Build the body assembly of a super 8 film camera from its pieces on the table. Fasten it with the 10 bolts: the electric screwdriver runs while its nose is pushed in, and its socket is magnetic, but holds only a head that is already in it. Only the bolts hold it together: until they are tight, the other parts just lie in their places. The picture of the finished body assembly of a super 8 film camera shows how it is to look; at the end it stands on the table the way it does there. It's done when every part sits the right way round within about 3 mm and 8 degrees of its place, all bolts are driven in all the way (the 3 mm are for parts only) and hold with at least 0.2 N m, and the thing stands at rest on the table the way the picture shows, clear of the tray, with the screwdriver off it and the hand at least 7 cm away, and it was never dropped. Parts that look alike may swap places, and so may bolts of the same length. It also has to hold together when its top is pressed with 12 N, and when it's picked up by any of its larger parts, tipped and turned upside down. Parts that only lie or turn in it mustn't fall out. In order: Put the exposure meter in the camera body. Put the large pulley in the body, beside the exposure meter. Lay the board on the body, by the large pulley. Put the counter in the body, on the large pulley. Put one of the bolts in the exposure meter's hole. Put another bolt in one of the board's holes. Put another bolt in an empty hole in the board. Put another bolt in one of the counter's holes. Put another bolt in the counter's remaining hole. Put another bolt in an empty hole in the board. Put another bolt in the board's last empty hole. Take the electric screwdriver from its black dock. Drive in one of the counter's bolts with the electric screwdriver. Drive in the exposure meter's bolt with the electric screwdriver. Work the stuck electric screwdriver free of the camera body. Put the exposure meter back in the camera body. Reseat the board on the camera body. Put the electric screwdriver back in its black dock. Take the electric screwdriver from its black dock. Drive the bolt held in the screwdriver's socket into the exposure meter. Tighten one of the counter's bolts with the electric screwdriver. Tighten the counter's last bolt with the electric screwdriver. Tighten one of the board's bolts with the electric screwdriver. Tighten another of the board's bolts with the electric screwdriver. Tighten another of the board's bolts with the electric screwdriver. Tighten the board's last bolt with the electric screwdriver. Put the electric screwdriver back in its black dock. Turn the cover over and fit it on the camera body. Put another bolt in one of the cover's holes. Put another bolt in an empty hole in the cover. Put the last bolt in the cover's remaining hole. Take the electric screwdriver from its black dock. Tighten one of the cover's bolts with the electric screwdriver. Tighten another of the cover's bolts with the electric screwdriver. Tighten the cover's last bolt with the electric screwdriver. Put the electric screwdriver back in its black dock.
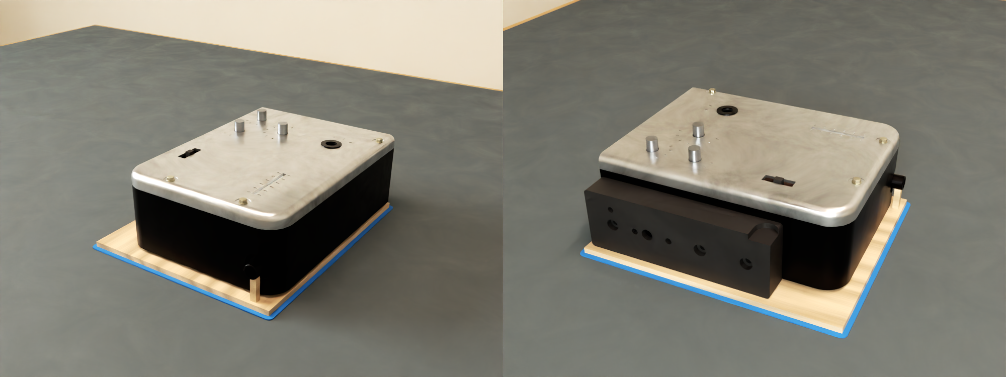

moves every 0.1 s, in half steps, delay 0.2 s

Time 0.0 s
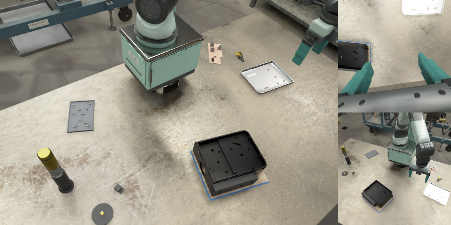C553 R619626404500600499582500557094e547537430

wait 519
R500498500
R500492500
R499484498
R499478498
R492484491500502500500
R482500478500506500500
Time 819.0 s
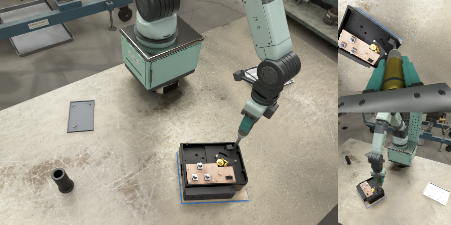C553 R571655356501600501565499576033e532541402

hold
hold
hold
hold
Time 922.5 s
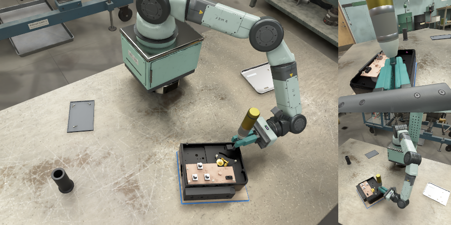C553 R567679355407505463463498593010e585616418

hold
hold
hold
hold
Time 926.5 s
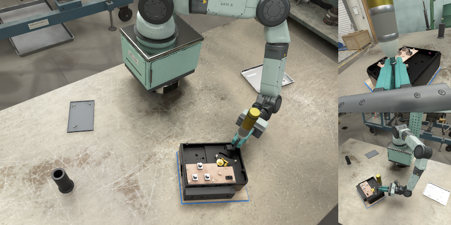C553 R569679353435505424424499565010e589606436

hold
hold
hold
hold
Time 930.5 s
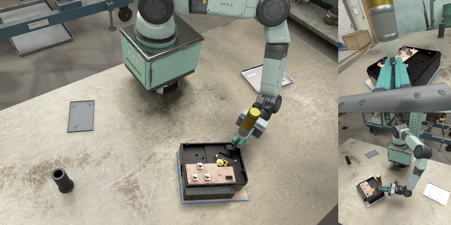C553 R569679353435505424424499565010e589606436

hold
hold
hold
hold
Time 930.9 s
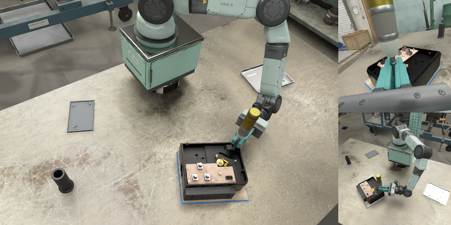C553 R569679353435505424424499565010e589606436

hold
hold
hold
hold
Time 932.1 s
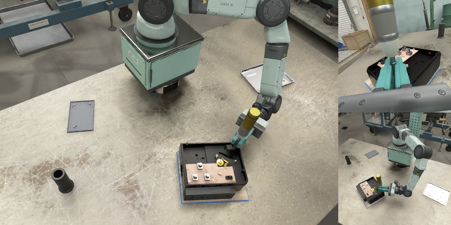C553 R569679353435505424424499565010e589606436

hold
hold
hold
hold
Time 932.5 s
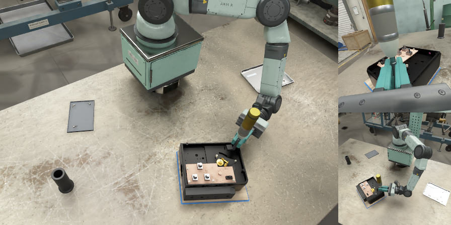C553 R569679353435505424424499565010e589606436

hold
hold
hold
hold
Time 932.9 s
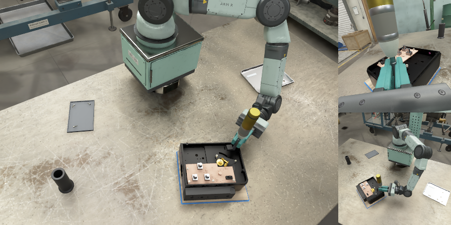C553 R569679353435505424424499565010e589606436

hold
hold
hold
hold
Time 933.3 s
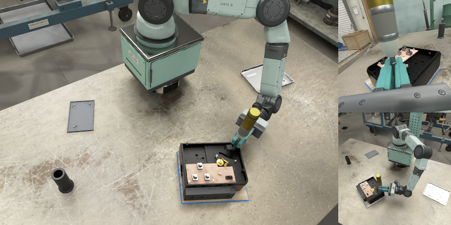C553 R569679353435505424424499565010e589606436

hold
hold
hold
hold
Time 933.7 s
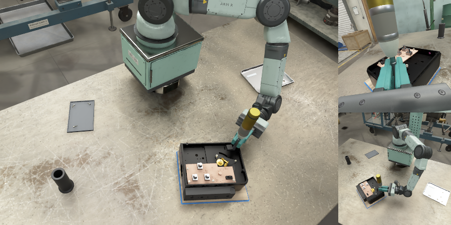C553 R569679353435505424424499565010e589606436

hold
hold
hold
hold
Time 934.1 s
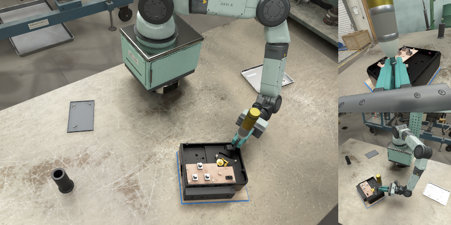C553 R569679353435505424424499565010e589606436

hold
hold
hold
hold
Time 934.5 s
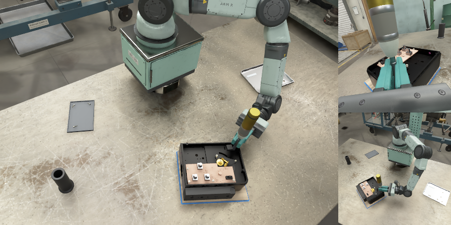C553 R569679353435505424424499565010e589606436

hold
hold
hold
hold
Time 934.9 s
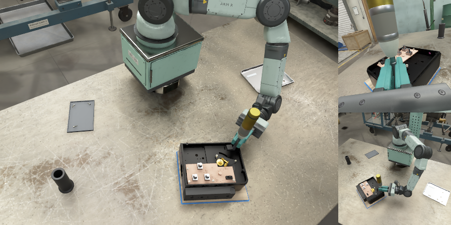C553 R569679353435505424424499565010e589606436

hold
hold
hold
hold
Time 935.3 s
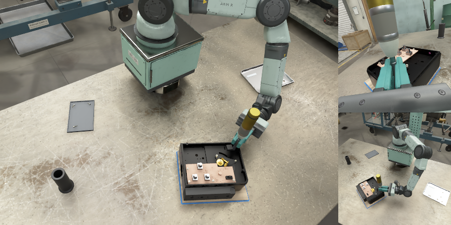C553 R569679353435505424424499565010e589606436

hold
hold
hold
hold
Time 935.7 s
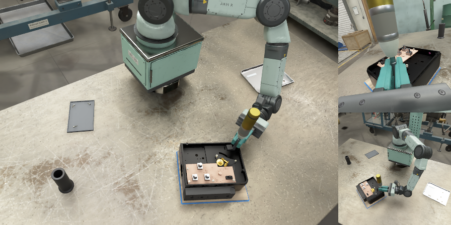C553 R569679353435505424424499565010e589606436

hold
hold
hold
hold
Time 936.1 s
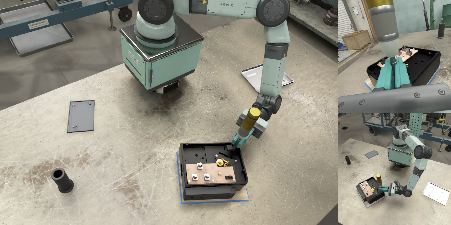C553 R569679353435505424424499565010e589606436

hold
hold
hold
hold
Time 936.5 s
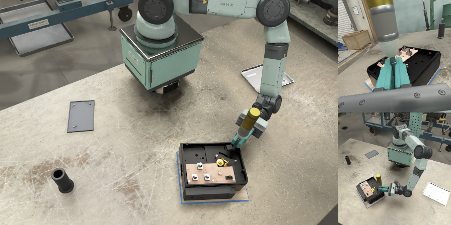C553 R569679353435505424424499565010e589606436

hold
hold
hold
hold
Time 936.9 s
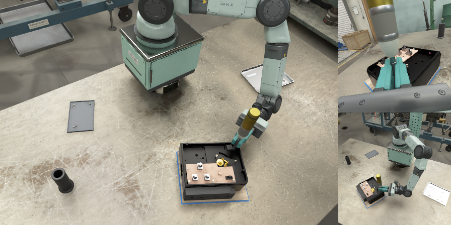C553 R569679353435505424424499565010e589606436

R503500501501492502500
R503500501501480502500
R504500500501474502500
R504502500502470503500
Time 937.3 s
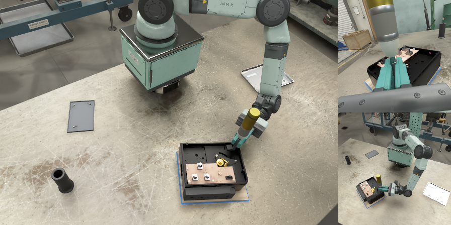C553 R569679353439505421421499561010e590606439

R504502500502470503500
R506500501504470502500
R506500501504470502500
R506500501502470503500
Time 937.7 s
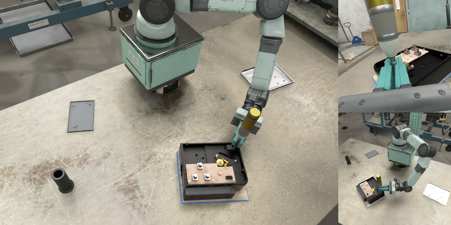C553 R569679353455504411411500545010e590606446

R504500502500478504500
R504500502500488504500
hold
hold
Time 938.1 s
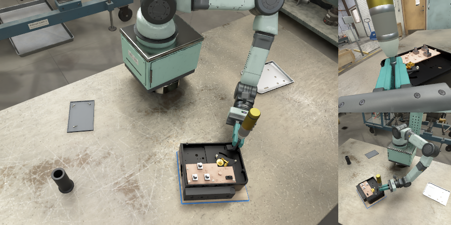C553 R570679353474505404403500526010e590609455

hold
hold
hold
hold
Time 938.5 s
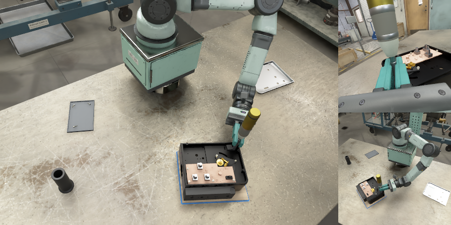C553 R570679353475505403403500525010e590609456

hold
hold
hold
hold
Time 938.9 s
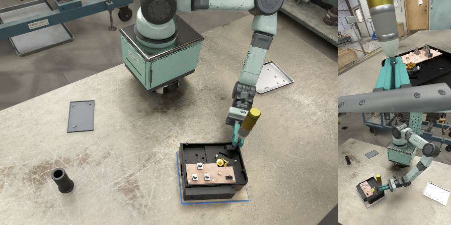C553 R570679353475505403403500525010e590609456

hold
hold
hold
hold
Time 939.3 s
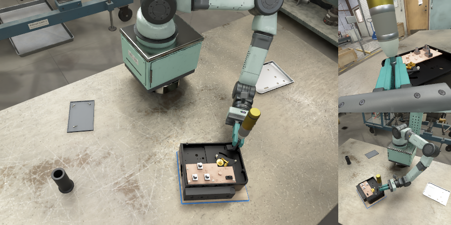C553 R570679353475505403403500525010e590609456

hold
hold
R501500502502494503500
R504500502502484503500
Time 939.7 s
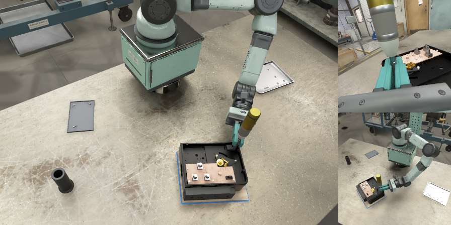C553 R570679353475505403403500525010e590609456

R506500501500474504500
R506500501500470504500
R504500502501470506500
R504500502501468506500e494538532
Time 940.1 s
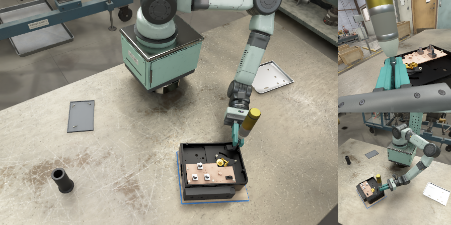C553 R571679353489505401401501511010e590614462

R504500502500470507500
R504500502500470507500
R504500502499474506500
hold
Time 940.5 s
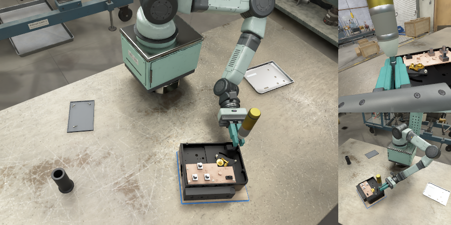C553 R572679353511505401401501489010e589621466

R501500502500496504500
R501500502500498507500
hold
hold
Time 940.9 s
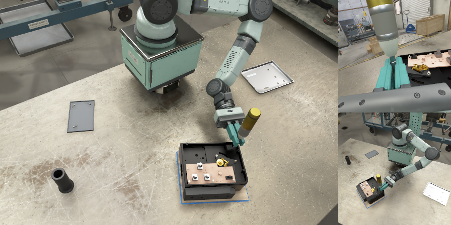C553 R572679353520505402402502480009e588623466

hold
hold
hold
hold
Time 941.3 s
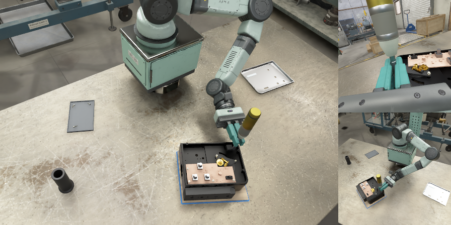C553 R572679353520505402402501480010e588623466

hold
hold
hold
hold
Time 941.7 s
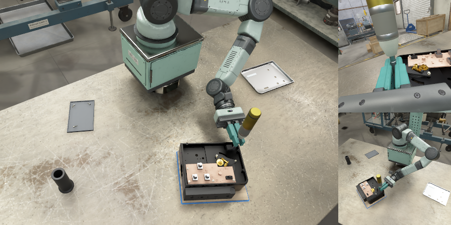C553 R572679353520505402402501480010e588623466

hold
hold
hold
hold
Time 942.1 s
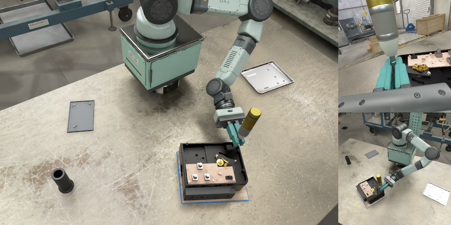C553 R572679353520505402402501480010e589623465

hold
hold
hold
hold
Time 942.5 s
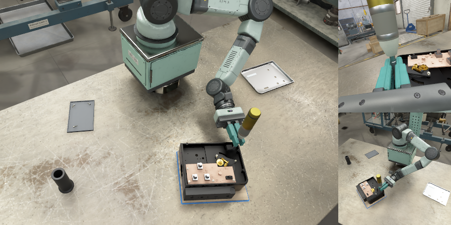C553 R572679353520505402402501480010e588623466

hold
hold
hold
hold
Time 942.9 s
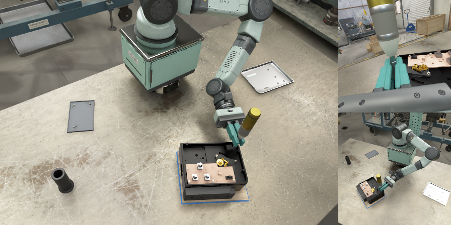C553 R572679353520505402402501480010e588623466

hold
hold
hold
hold
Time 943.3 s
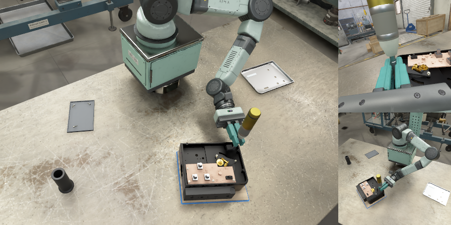C553 R572679353520505402402501480010e588623466

hold
hold
hold
hold
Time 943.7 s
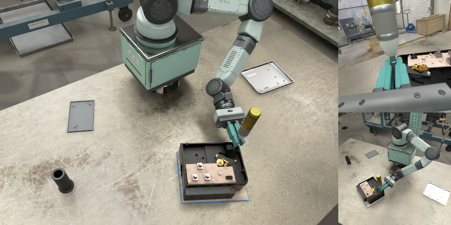C553 R572679353520505402402501480010e588623466

hold
hold
hold
hold
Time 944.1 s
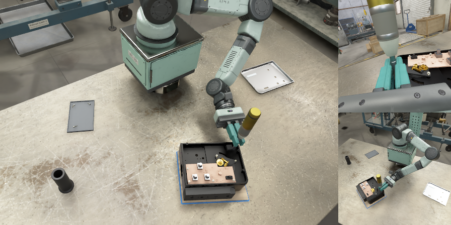C553 R572679353520505402402501480010e588623466

hold
hold
hold
hold
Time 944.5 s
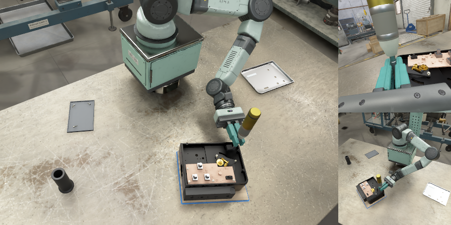C553 R572679353520505402402501480010e588623466

hold
hold
hold
hold
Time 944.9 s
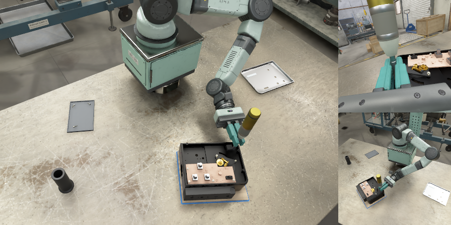C553 R572679353520505402402500480010e588623466

hold
hold
hold
hold
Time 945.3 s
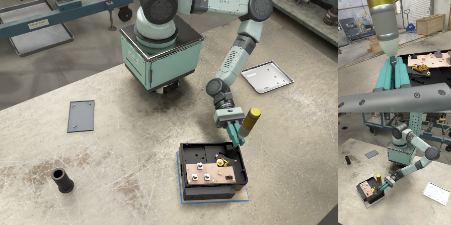C553 R572679353520505402402501480010e588623466

hold
hold
hold
hold
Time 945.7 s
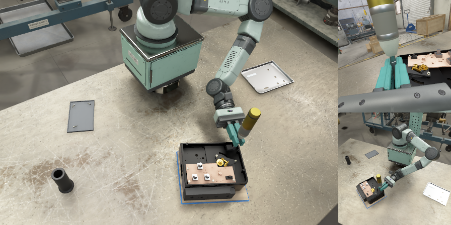C553 R572679353520505402402501480010e588623466

hold
hold
hold
hold
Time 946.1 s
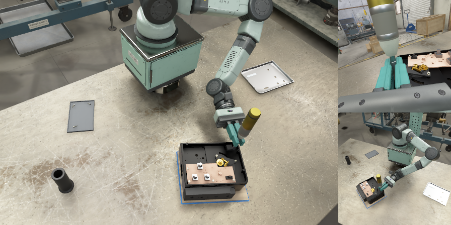C553 R572679353520505402402501480010e588623466

hold
hold
hold
hold
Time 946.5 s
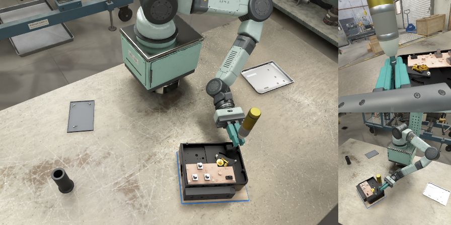C553 R572679353520505402402501480010e588623466

hold
hold
hold
hold
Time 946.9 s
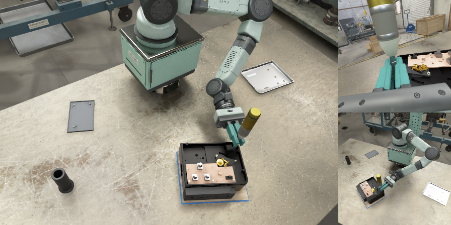C553 R572679353520505402402501480010e588623466

hold
hold
hold
hold
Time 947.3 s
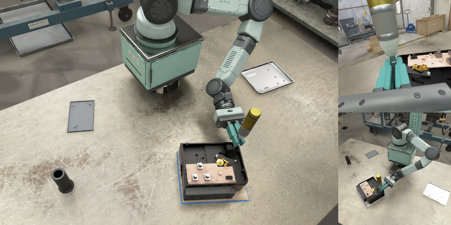C553 R572679353520505402402501480010e588623466

hold
hold
hold
hold
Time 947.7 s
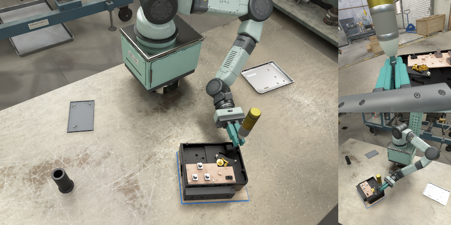C553 R572679353520505402402501480010e588623466

hold
hold
hold
hold
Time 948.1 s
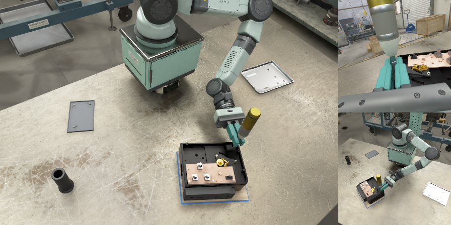C553 R572679353520505402402501480010e588623466

hold
hold
hold
hold
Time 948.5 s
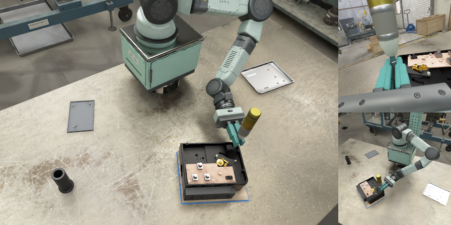C553 R572679353520505402402501480010e588623466

hold
hold
hold
hold
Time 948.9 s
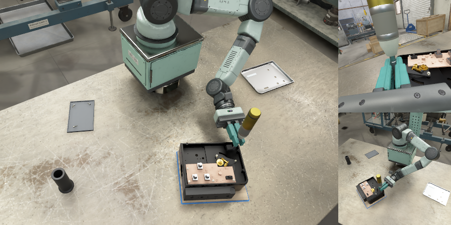C553 R572679353520505402402501480010e588623466

hold
hold
hold
hold
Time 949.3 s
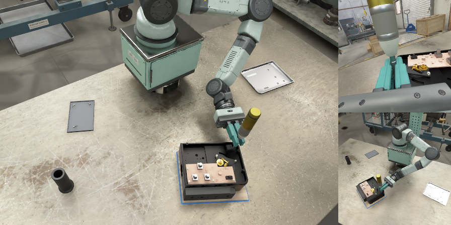C553 R572679353520505402402501480010e588623466

hold
hold
hold
hold
